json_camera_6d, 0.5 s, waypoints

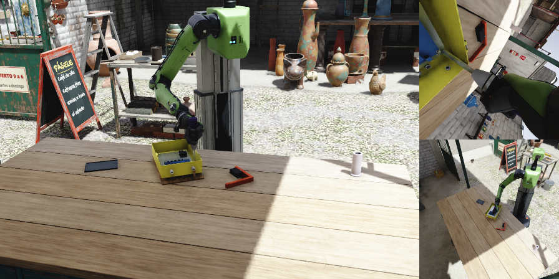R -83 3 1765, -24 50 -84, 97 22 -14, 0, tips 37 65 102, 20 35 72, 5 34 71, -9 30 67. Base. Camera 1590, -3 -93 -37
{"arm": {"position": [-0.083, 0.003, 1.765], "rotation": [-0.110, 0.841, 0.530, 0.965, 0.217, -0.144], "gripper": 0.000, "thumb": [0.037, 0.065, 0.102], "index": [0.020, 0.035, 0.072], "middle": [0.005, 0.034, 0.071], "ring": [-0.009, 0.030, 0.067]}, "base": [0.000, 0.000, 0.000]}

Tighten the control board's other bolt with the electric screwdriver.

{"arm": {"position": [-0.084, 0.005, 1.767], "rotation": [-0.111, 0.835, 0.539, 0.964, 0.223, -0.147], "gripper": 0.000, "thumb": [0.033, 0.073, 0.097], "index": [0.022, 0.045, 0.053], "middle": [0.006, 0.042, 0.054], "ring": [-0.010, 0.042, 0.050]}, "base": [0.000, 0.000, 0.000]}
